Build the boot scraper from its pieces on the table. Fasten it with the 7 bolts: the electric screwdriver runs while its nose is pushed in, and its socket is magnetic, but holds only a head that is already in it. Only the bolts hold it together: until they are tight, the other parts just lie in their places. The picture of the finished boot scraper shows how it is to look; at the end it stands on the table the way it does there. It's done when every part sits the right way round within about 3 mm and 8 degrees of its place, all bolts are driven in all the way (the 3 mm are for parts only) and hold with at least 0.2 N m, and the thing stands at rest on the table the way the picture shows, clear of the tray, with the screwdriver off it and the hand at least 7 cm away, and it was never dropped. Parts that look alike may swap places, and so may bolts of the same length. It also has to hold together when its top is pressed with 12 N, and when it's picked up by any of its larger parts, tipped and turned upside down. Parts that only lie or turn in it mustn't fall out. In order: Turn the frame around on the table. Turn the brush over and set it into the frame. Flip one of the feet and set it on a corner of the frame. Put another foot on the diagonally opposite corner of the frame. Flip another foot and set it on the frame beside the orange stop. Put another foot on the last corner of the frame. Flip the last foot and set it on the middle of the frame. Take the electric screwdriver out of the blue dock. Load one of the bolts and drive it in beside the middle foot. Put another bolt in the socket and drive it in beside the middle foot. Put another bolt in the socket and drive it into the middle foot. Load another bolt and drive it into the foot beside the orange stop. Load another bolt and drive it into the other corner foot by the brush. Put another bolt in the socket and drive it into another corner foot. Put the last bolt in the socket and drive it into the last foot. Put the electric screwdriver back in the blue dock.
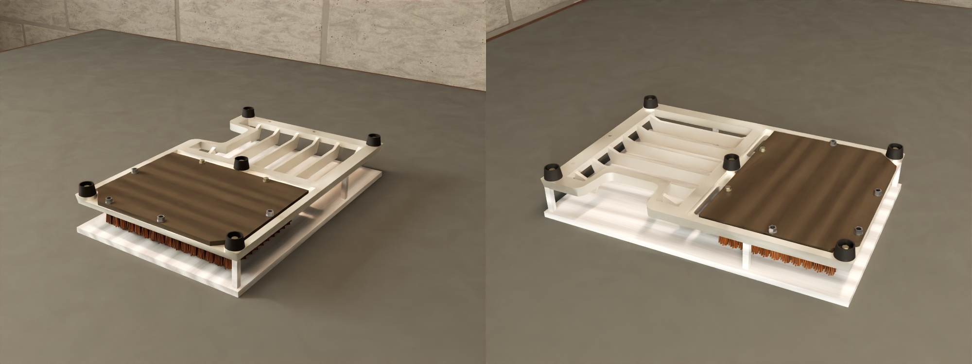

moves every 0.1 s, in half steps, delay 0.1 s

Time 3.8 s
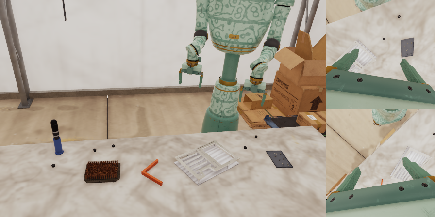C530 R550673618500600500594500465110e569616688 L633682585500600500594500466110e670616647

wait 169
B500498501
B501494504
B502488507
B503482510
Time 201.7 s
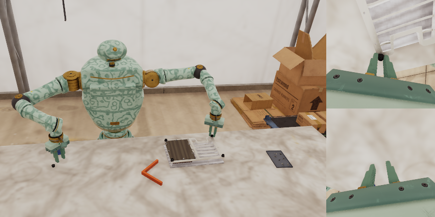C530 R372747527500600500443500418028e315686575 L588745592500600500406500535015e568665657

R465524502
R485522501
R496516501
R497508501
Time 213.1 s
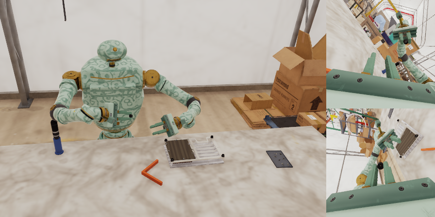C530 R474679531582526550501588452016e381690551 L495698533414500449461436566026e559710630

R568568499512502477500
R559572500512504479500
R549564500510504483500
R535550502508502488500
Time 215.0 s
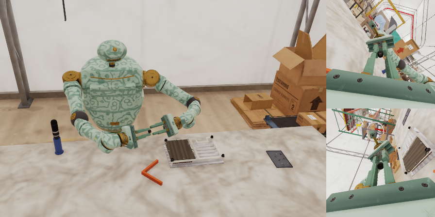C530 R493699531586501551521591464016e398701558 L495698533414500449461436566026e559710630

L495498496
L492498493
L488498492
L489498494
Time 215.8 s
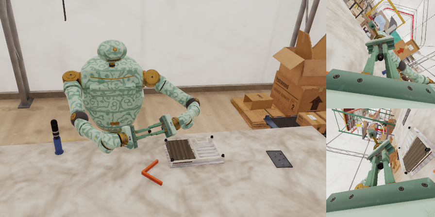C530 R493698531586501551521591464016e398701558 L493698531414500449461436566026e558711628

hold
L499498502
R499498502501500498515
R499500502501500498512
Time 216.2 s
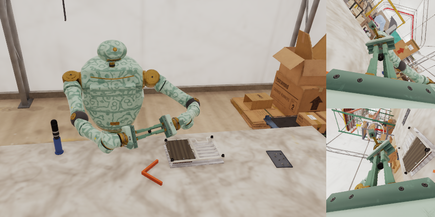C530 R493699531586501551521591464016e398701558 L493698531414500449461436566015e558710628

hold
hold
R499498502
hold
hold
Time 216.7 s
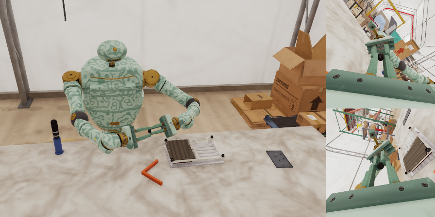C530 R493699531586500551521591464028e398701558 L493698531414500449461436566015e558710628

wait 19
R498498499 L501498503
R494498498 L503498503
R491498497 L510502508501500498500
R489498496 L517506512502500494500
R489498496 L529514519507502486500
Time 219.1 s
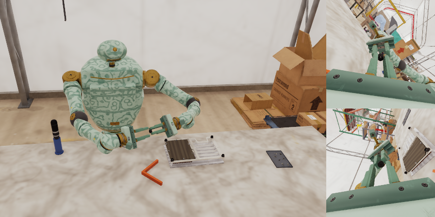C530 R491699530586500551521591464028e397701558 L495699532414502449460436566015e559709630

R491498497 L544528524515502476500
R494498498 L557542531522500463500
L566550534527500454500
L574554537529500449500
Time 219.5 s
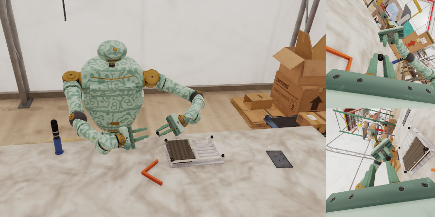C530 R490698529586500551521591464028e396701558 L507707538418531452444439557015e565697636

L578558538530500447500
L577558540531500448500
L577556540531500448500
L579554541530500447500
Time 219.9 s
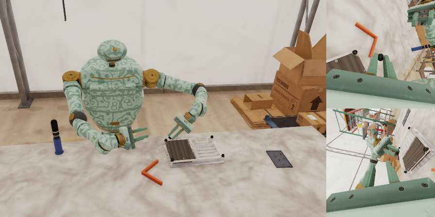C530 R490698529586500551521591464028e396701558 L524720547438569463423454544015e568688639

L579554541530500447500
L581552542532500446500
L583550542532500446500
L579548541529500449500
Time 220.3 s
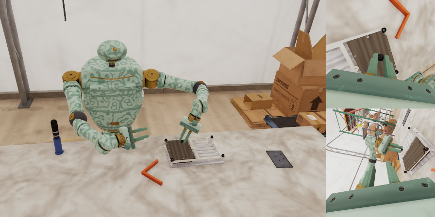C530 R490698529586500551521591464028e396701558 L542731555470594481409479536015e568686638

L569546538527500454500
L553542530522502463500
L536538519516502474500
L517530510509502486500
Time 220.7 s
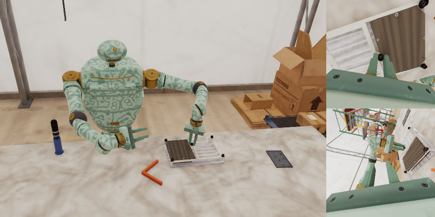C530 R490698529586500551521591464028e396701558 L555741562497600497406498534015e567686635

L505522504
L499512502
L497504501
hold
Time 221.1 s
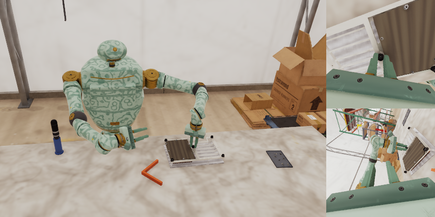C530 R490698529586500551521591464028e396701558 L555744562499600499406499535015e567687635

hold
L500500500
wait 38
L499500502
L497502501
L497504501
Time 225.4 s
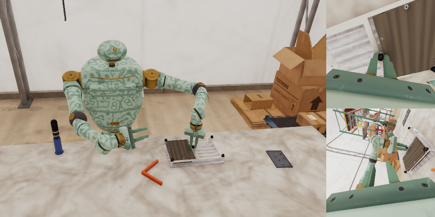C530 R490698529586500551521591464028e396701558 L555745562499600499406499535015e567687635

L499506502
L499506502500500500515
L499502502500500500513
hold
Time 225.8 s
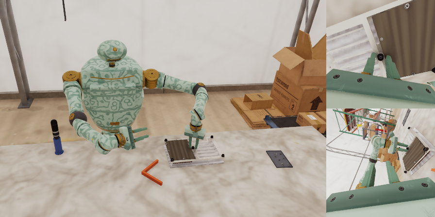C530 R490698529586500551521591464028e396701558 L555746562499600499406499535028e567687635

hold
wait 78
R493492502499500504500 L500496500
R486484504495500507528 L500492500
R474466508492500512500 L499484502
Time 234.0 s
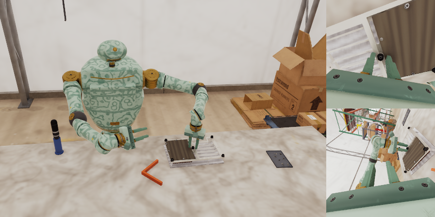C530 R489697529586502551519591463028e394701557 L555746562499600499406499535028e567687635

R462448512490500517500 L499478502
R448436515487500523500 L499476502
R441428517484500526500 L500480500
R433436521484498528500e441448481 L500488500
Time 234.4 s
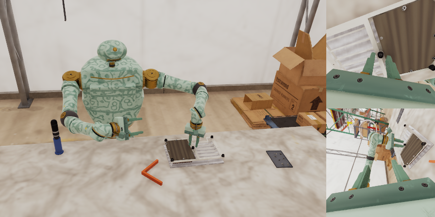C530 R480686531585519549506589455056e381694552 L555741562499600499406499535028e567686635

R424450522484498528500
R414470522484498528500
R407488524484498528500
R400500526484498528500
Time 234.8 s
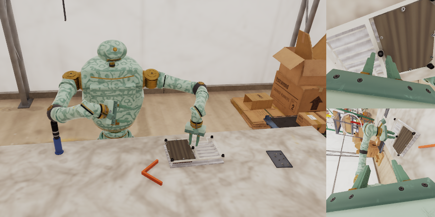C530 R463677536578543545488582444056e365685550 L555741562499600499406499535028e567686635

R395506526484498528500 L499498502
R393508528484498528500
R393506527484498528500
R393506527485498531500
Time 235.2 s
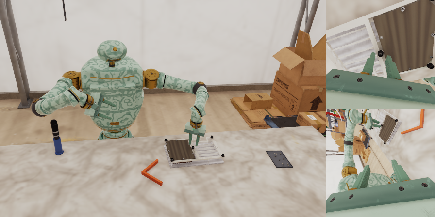C530 R440678541568563538472570434056e346678554 L555740562499600499406499535028e567686635

R391504525485498531500
R391504525483498530500
R391502527483498530500
R389502526485498531500
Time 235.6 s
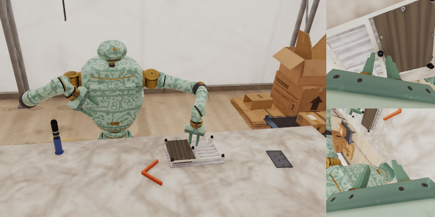C530 R417679547552580529458553427056e330670561 L555740562499600499406499535028e567686635

R389502526485498529500
R389502526485498529500
R388502528483500530500
R393508526483500530500
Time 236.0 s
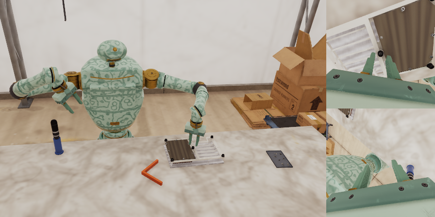C530 R393680552534592518449534421056e316664574 L555740562499600499406499535028e567686635

R398518523485498531500
R408536520485498531500
R420552516485500529500
R437558511487500525500
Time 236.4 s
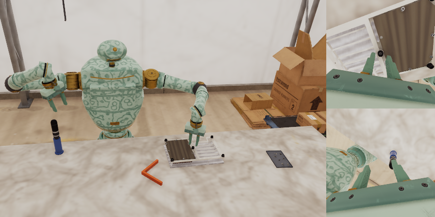C530 R372686557513599506443512419056e306664586 L555740562499600499406499535028e567686635

R456556510491498520500
R475544506495498513500
R488530504497500508500
R496518501
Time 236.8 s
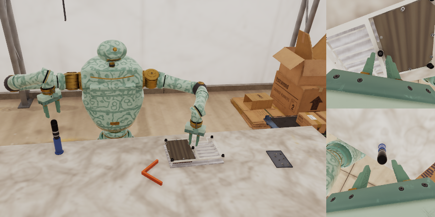C530 R363697559500600500443500418056e303667591 L555740562499600499406499535028e567686635

R498510499
hold
R499500502
hold
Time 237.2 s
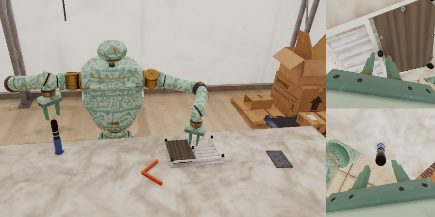C530 R363699559500600499443499418056e303668592 L555740562499600499406499535028e567686635

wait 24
R500502500
R500510500
R500522500
R500540500
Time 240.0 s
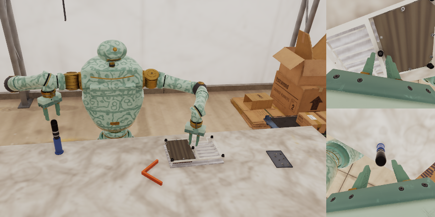C530 R363701559500600500443499418056e302669592 L555740562499600499406499535028e567686635

R500554500
R499562502
R497564501
R497558501
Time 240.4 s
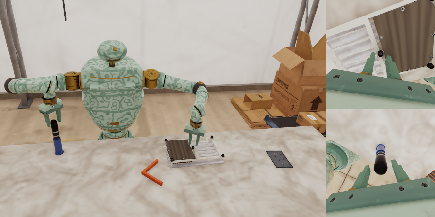C530 R363714558499600500443500418056e301673594 L555740562499600499406499535028e567686635

R500548500
R500530500
R499512502
R499502502
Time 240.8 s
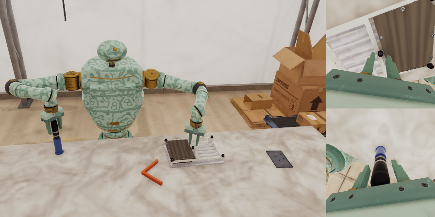C530 R363723558499600500443500418056e300675595 L555740562499600499406499535028e567686635

hold
R500500500500500500460
R500500500500500500460
R500500500500500500461
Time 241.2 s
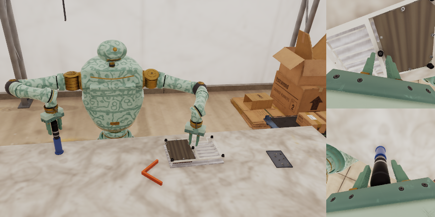C530 R363723558500600500443499418034e300675595 L555740562499600499406499535028e567686635

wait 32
R500498500
R500494500
R500484500
R499466502
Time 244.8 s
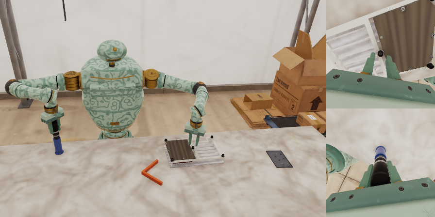C530 R363722558500600500443500418034e301675595 L555740562499600499406499535028e567686635

R501446503
R502430501
R502418501
R502410501
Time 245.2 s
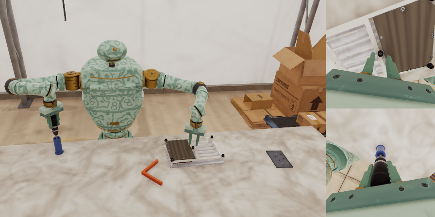C530 R363710558500600500443499418034e302671593 L555740562499600499406499535028e567686635

R502412501
R500424500
R497440501
R499462502
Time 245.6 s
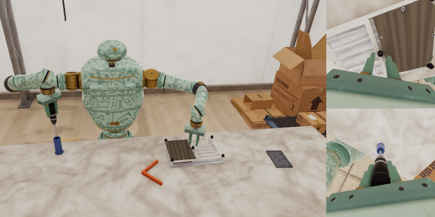C530 R363693558500600500443500418034e304665590 L555740562499600499406499535028e567686635

R500480500
hold
R499496502
hold
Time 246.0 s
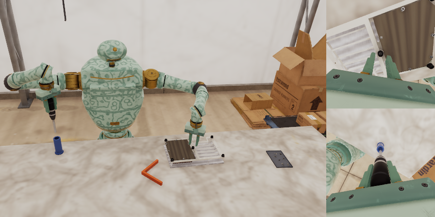C530 R363689558500600500443499418034e304664589 L555740562499600499406499535028e567686635

hold
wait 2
B500504500
B500510500
B500515500
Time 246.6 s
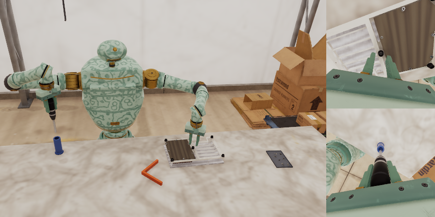C530 R364689559500600500443500418034e306664590 L557740563499600499406499535028e569686635

B500521500
B500526500
B500531500
B500536500
